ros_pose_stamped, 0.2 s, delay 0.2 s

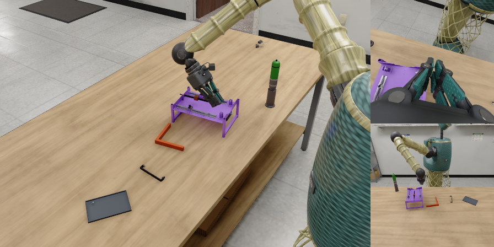R 487 -502 182, -61 24 -76, 44 90 -7, 6. Base. Camera 414 646 946, 14 -78 -61, -99 -15 -3
pose: {position: {x: 0.4872, y: -0.5020, z: 0.1817}, orientation: {x: -0.224, y: -0.911, z: -0.048, w: 0.344}}
gripper: {position: 0.0060}
base: {forward: 0.0000, left: 0.0000, turn_left: 0.000}

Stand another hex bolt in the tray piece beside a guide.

pose: {position: {x: 0.4584, y: -0.5274, z: 0.1573}, orientation: {x: -0.162, y: -0.913, z: -0.064, w: 0.370}}
gripper: {position: 0.0002}
